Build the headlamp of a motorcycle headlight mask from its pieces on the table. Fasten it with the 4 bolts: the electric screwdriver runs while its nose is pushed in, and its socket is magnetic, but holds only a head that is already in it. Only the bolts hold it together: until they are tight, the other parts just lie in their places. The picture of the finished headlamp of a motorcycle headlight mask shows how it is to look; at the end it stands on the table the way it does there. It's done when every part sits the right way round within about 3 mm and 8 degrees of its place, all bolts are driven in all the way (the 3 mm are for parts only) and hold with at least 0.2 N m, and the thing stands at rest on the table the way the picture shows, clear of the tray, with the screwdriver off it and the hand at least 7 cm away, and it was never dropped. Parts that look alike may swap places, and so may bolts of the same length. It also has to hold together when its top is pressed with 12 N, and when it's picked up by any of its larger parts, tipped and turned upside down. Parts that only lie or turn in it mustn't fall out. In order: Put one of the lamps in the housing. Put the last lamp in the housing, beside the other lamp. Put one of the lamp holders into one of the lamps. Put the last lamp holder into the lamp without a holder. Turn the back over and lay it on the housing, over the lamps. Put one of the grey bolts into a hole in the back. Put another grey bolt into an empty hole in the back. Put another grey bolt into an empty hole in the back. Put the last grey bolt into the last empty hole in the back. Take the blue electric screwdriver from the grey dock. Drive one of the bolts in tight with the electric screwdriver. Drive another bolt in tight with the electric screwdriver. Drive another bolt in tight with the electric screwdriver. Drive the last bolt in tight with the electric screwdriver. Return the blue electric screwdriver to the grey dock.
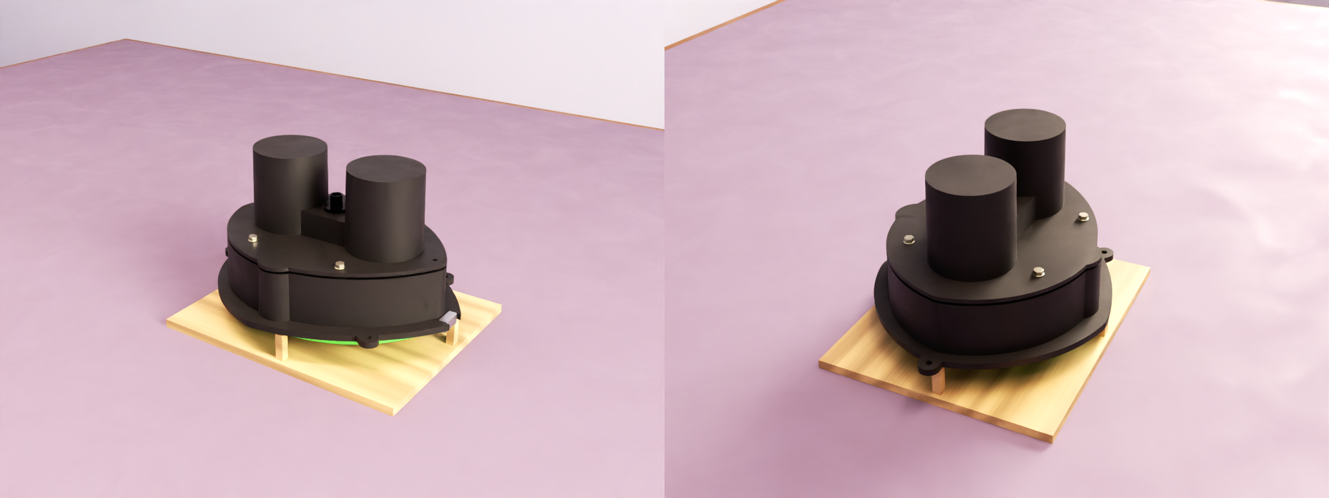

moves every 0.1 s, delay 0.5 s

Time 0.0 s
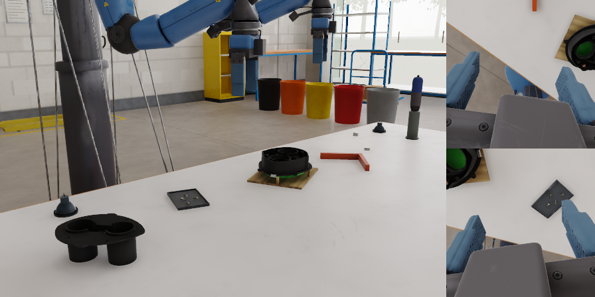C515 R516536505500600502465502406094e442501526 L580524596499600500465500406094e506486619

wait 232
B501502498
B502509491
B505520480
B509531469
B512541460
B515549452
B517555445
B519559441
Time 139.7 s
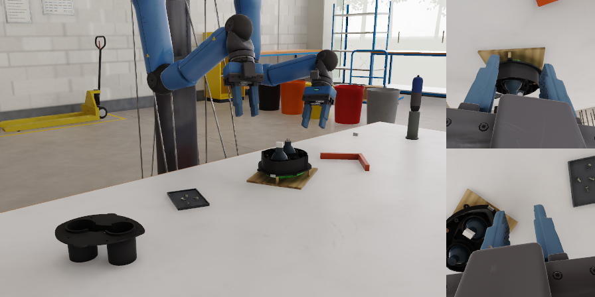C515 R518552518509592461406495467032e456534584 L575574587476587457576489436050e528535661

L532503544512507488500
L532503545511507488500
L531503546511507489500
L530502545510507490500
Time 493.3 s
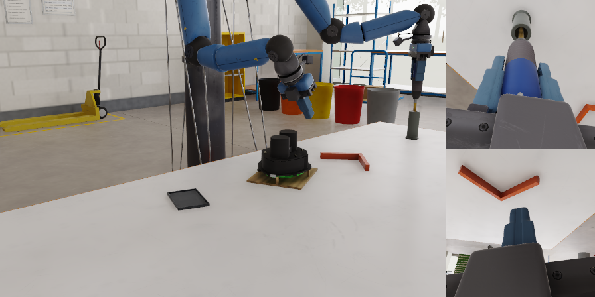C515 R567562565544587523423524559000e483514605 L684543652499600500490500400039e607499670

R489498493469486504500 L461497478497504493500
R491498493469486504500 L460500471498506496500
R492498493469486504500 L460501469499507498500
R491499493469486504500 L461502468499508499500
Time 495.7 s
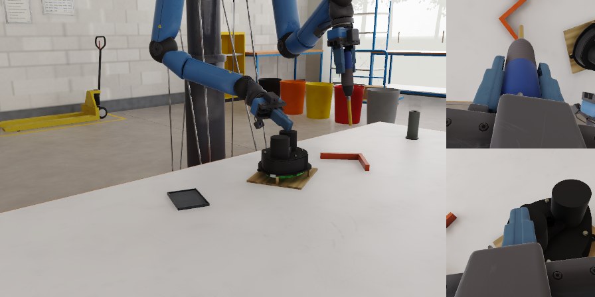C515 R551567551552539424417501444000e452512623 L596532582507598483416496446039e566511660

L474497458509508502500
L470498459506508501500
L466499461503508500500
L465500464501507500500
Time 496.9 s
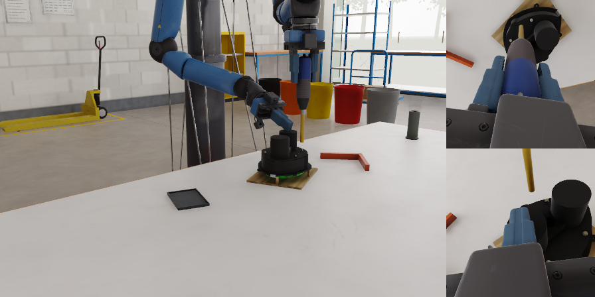C515 R550567551552539424417502444000e452512623 L555533534500600501402500483039e556483613

hold
L501499499
hold
hold
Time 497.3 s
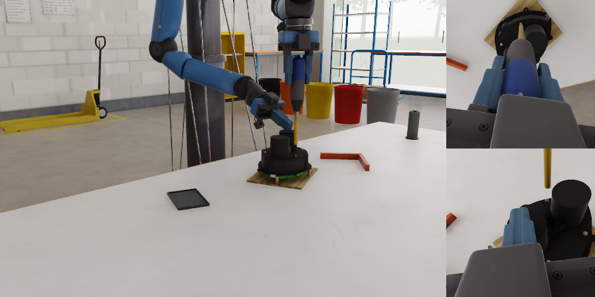C515 R551567551552539424417502444000e452512623 L551534530499600501401500484039e554478610

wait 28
L500502500
L500506500
L501510501
L501513503
L500511502
L500508500
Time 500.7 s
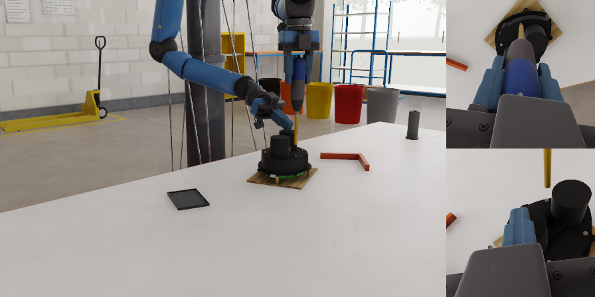C515 R551567551552539424417502444000e452512623 L551534530499600501401499484039e554478610

L501504499
L501503499
hold
hold
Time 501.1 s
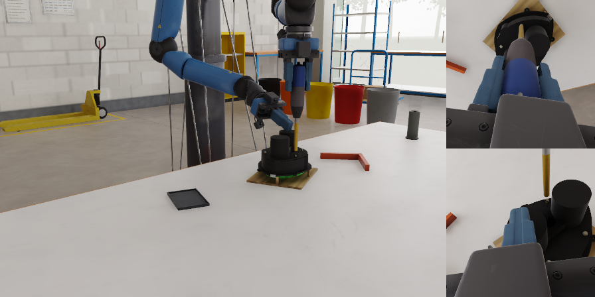C515 R551567551552539424417502444000e452512623 L552539531499600501401500484039e554479611

L500500500
hold
L500501500
L500501499
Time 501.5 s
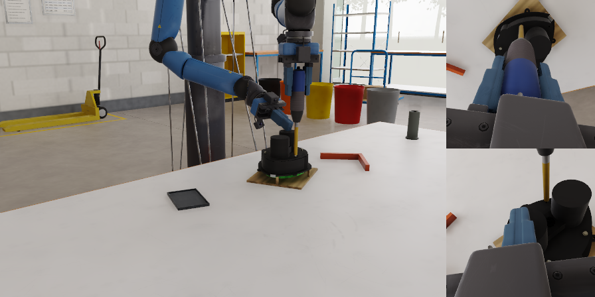C515 R551567551552539424417502444000e452512623 L552541531499600501401499484039e555480611

L500503499
L501505499
L501506499
L501506499
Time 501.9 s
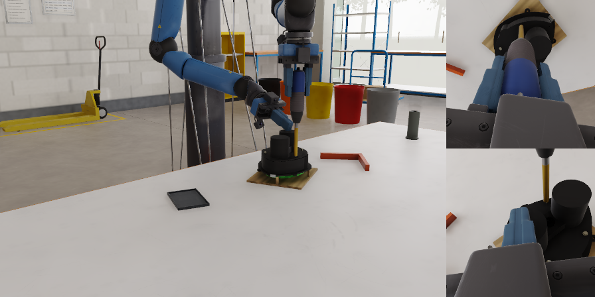C515 R551567551552539424417502444000e452512623 L552542531499600501401500484039e554480611

hold
L501505500
hold
hold
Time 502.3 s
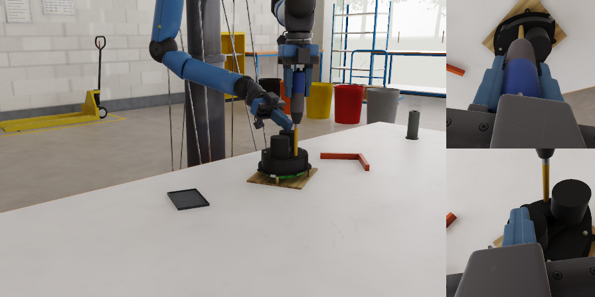C515 R550567551552539424417501444000e452512623 L552542531499600501401500484039e554479610

hold
L500505499
hold
L501505499
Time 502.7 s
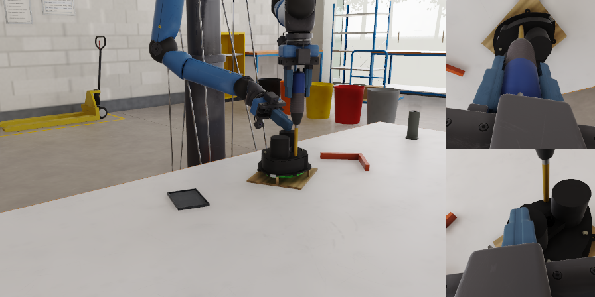C515 R550567551552539424417501444000e452512623 L552543531499600501401499484039e555479610

hold
L501505500
L501506500
hold
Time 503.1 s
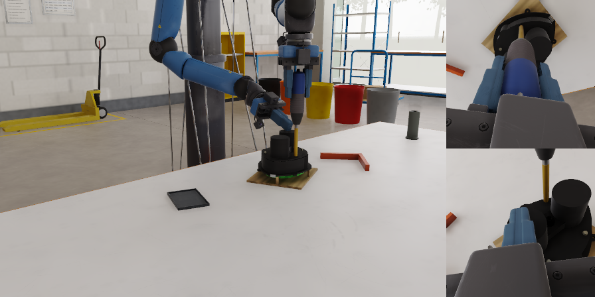C515 R550567551552539424417501444000e452512623 L552543531500600501401500484039e555479610

hold
L501506499
L500506499
hold
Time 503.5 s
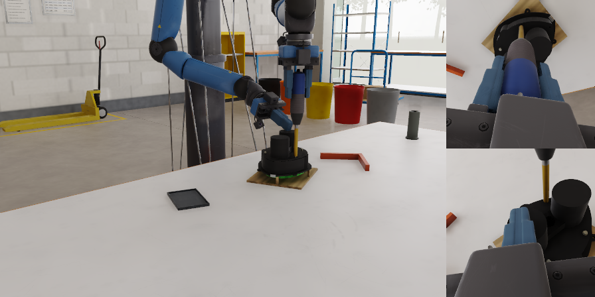C515 R550567551552539424417501444000e452512623 L552543531499600501401499484039e555479610

L500505500
hold
hold
hold
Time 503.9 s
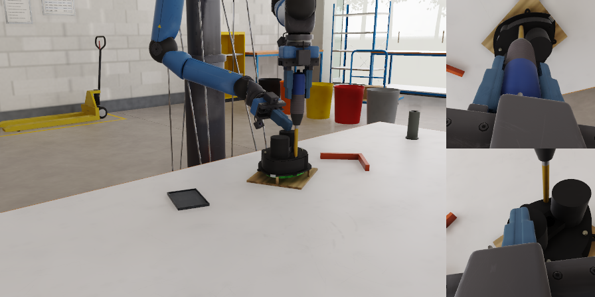C515 R550567551552539424417501444000e452512623 L552543531499600501401499484039e555479610

L500505500500500500500
hold
L501506500
hold
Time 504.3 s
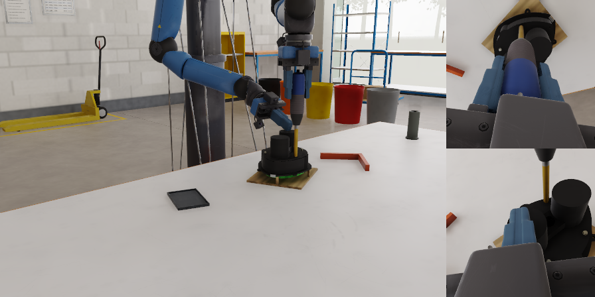C515 R550567551552539424417501444000e452512623 L552543531500600501401500484039e554479610

hold
hold
hold
hold
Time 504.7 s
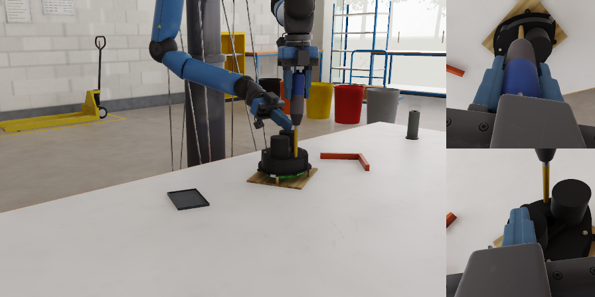C515 R550567551552539424417501444000e452512623 L551543531500600501401500484039e554479610

hold
hold
hold
hold
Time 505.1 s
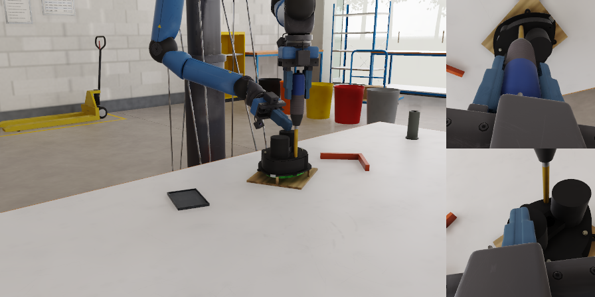C515 R550567551552539424417501444000e452512623 L552544531500600501401500484039e554479610

hold
hold
hold
hold
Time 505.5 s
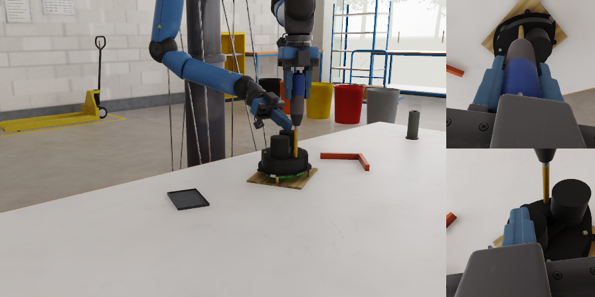C515 R550567551552539424417501444000e452512623 L552544531500600501401500483039e554479610

hold
hold
hold
hold
